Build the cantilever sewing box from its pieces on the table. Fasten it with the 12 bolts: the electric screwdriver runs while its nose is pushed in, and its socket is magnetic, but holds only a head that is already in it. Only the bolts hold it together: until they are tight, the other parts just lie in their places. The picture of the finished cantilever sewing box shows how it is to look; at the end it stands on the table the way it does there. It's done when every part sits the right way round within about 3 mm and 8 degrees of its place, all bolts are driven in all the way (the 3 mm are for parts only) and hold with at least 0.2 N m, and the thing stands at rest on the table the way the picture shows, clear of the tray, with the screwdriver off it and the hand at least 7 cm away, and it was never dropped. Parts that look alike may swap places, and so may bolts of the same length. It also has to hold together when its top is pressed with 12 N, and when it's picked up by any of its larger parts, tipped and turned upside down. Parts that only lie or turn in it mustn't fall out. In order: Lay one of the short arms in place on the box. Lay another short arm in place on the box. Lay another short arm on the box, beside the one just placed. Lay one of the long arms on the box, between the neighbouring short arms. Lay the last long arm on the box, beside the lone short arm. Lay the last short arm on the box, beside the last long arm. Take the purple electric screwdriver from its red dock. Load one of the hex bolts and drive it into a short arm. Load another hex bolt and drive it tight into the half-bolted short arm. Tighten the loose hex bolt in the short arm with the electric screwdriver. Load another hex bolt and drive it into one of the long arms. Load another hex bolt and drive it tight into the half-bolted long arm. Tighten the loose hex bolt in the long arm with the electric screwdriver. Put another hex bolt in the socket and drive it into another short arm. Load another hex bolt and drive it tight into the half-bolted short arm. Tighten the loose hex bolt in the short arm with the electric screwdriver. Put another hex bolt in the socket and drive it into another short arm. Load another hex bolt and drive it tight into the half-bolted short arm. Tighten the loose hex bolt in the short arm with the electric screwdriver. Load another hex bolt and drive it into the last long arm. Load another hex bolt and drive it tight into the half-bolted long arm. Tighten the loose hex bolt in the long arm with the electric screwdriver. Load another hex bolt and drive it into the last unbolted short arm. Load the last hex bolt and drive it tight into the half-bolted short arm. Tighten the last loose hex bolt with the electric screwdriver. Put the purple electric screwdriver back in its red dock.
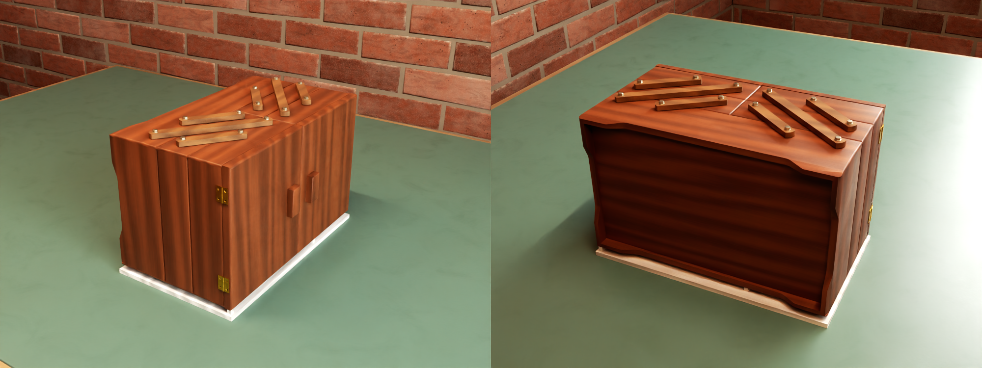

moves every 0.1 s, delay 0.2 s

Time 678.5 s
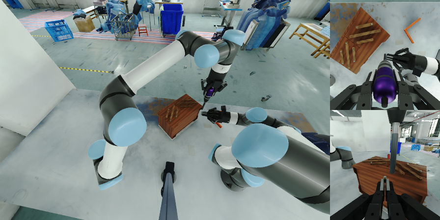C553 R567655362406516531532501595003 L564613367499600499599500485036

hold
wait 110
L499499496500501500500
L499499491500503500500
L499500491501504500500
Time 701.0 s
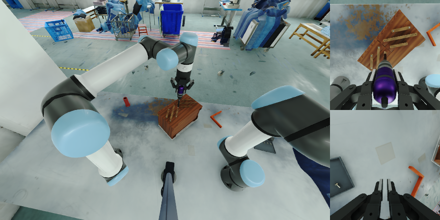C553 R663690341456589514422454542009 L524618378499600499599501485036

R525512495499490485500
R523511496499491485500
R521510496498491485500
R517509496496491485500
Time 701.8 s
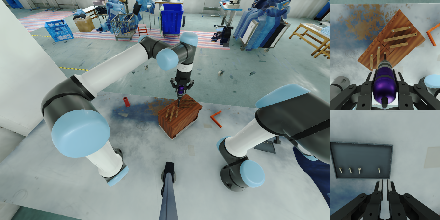C553 R682698338491600503402491519009 L524618378499600499599501485036

hold
hold
hold
hold
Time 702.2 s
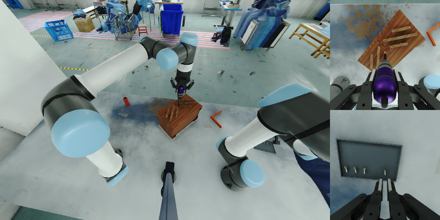C553 R684701337499600500401499515009 L524618378499600499599501485036

hold
hold
hold
hold
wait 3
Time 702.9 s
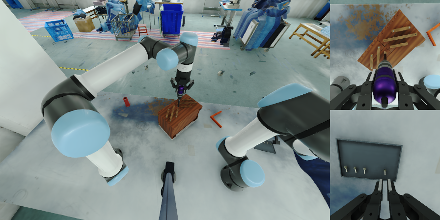C553 R684701337500600500401500515009 L524618378499600499599501485036

hold
hold
hold
hold
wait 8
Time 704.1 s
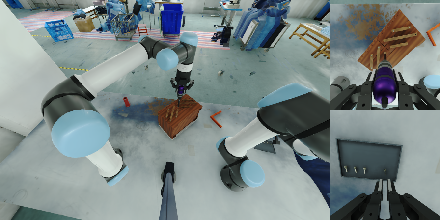C553 R684701337500600500401500515009 L524618378499600499599501485036

hold
hold
hold
hold
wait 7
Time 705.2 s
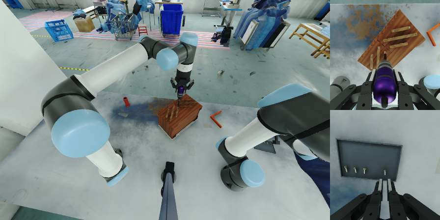C553 R684701337500600500401500515009 L524618378499600499599501485036

hold
hold
hold
hold
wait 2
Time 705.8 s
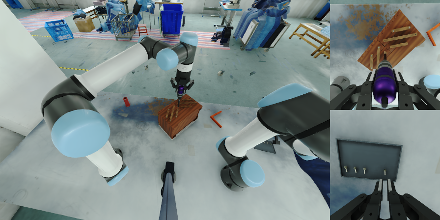C553 R684701337500600500401500515009 L524618378499600499599501485036

hold
hold
hold
hold
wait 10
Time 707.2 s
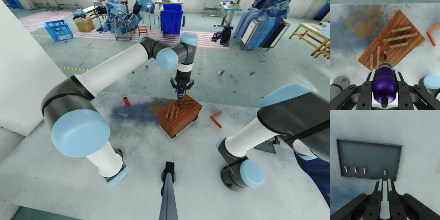C553 R684701337500600500401500515009 L524618378499600499599501485036

hold
hold
hold
hold
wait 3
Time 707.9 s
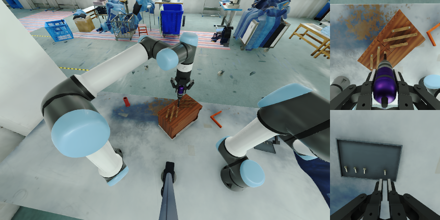C553 R684701337500600500401500515009 L524618378499600499599501485036

hold
hold
hold
hold
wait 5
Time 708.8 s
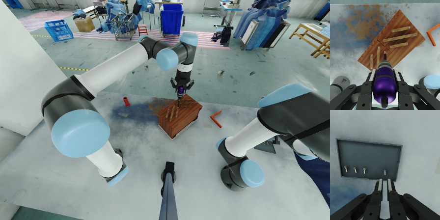C553 R684701337500600500401500515009 L524618378499600499599501485036

hold
hold
hold
hold
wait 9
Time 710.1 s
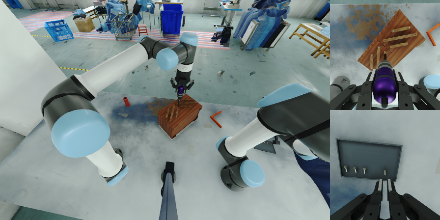C553 R684701337500600500401500515009 L524618378499600499599501485036

hold
hold
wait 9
R500501499500499500500 L500501500
R500504498500498500500 L500505499
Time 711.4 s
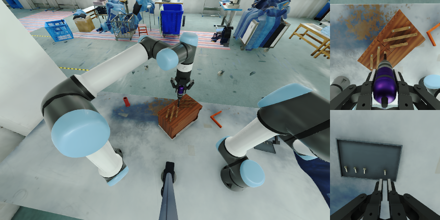C553 R684701337500600500401500515009 L524618378499600499599501485036

R500507497500497500500 L500508498
R499509498500497500500 L500507499
R499509499500497500500 L500504499
R499508499
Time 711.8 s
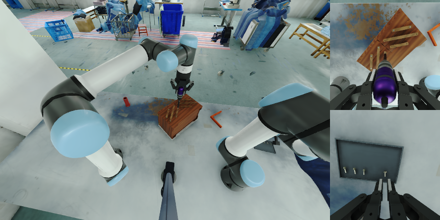C553 R684703337499600500401499512009 L524621377499600499599501485036

R500506499 L500499500
R500503499
hold
hold
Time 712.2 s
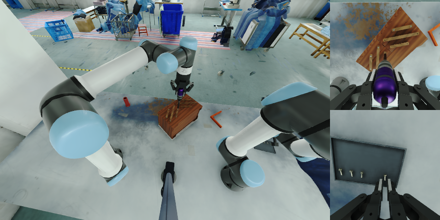C553 R684706336499600500400499510009 L524622377499600499599501485036

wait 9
L500500500
R500500501 L500501501
R500501502
R500503501 L501500500
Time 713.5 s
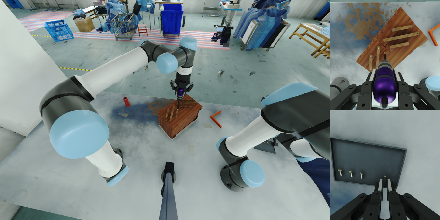C553 R684707336499600500400499510009 L524622377499600499599501485036

R500505500 L501501500
R500504499
R500503499 L499501500
R500503500
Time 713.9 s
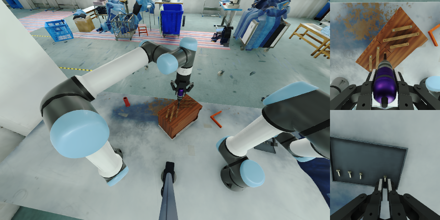C553 R684708337499600500400499510009 L525623377499600499599501485036

R500503501 L500499500
hold
hold
R500501500
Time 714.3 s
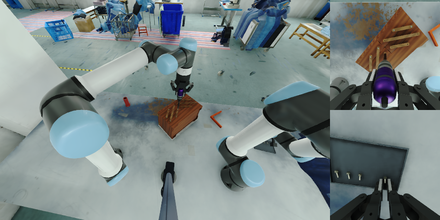C553 R684709336500600500400500510008 L524623377499600499599501485036

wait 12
R500501500500500500503
R500501500500500500503 L500500500
R500501500500500500495 L499501500
L499502500
L500501501
R499501500500500500494 L500501501
hold
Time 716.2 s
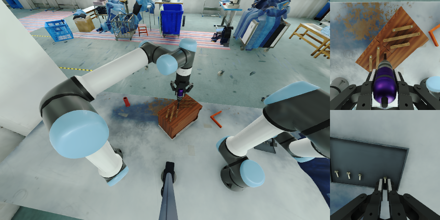C553 R684709337500600500400500510002 L524624377499600499599501485036

R500501500 L500500500
R500500500 L500500500501500500500
R500495500
R500489500
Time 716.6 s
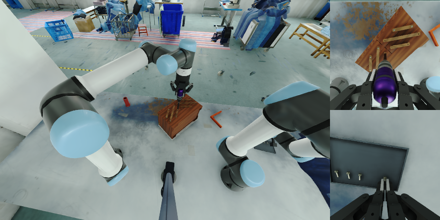C553 R684709337500600500400500510002 L524624378499600499599500485036

R501485500
R500485500
R500490500
hold
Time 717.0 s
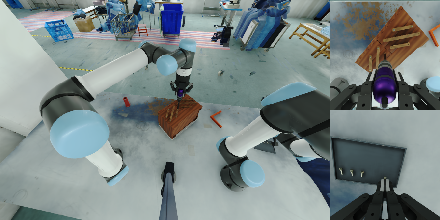C553 R684705337500600500400500510002 L524624377499600499599500485036

hold
hold
hold
hold
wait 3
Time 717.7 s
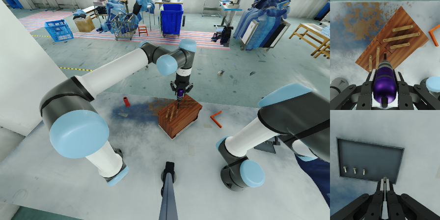C553 R684703337500600500400500510002 L524624377499600499599500485036

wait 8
R498497500501502503500 L500501500
R496492500503504506500 L501503500
R491488501504506510500 L501505499
R484486504504508513500 L501506500
R478486506503509515500 L501505500
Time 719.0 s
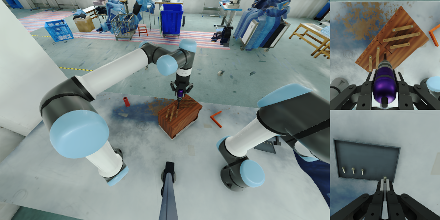C553 R683700337494600503401494514002 L524625377499600499599501485036

R474485506502510515500 L501505500
R471485506502511516500
R471486507501510516500
R469487507500510516500
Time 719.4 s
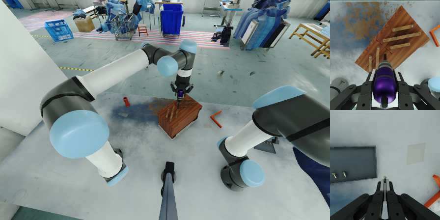C553 R674695339477597509406476525002 L524625377499600499599501485036

R469487506499510515500 L500504501
R469487506498510515500
R468486507498509516500
R467486507497509516500
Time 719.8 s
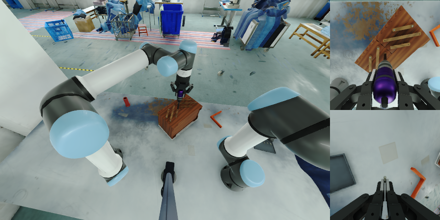C553 R660688342457589514420455541002 L524625377499600499599501485036

R467487507496510516500
R468488506495510515500 L501504500
R468488506494509515500
R468487507494509515500
